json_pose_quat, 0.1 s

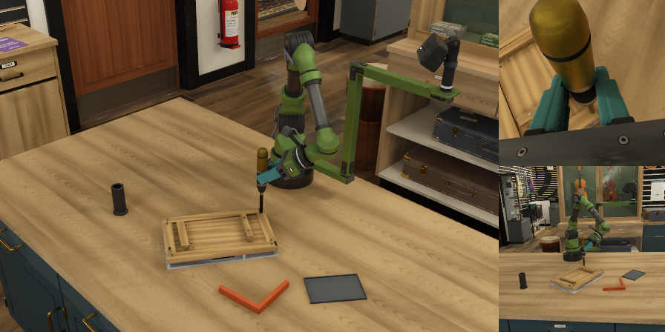R 263 130 171, 41 -72 -56, -87 -50 0, 31. Camera 1329 1145 1051, -61 -61 -50, -71 70 0
{"arm": {"position": [0.263, 0.130, 0.171], "rotation": [0.234, 0.766, -0.443, 0.404], "gripper": 0.031}}

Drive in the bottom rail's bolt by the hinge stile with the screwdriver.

{"arm": {"position": [0.263, 0.130, 0.169], "rotation": [0.232, 0.766, -0.443, 0.403], "gripper": 0.000}}
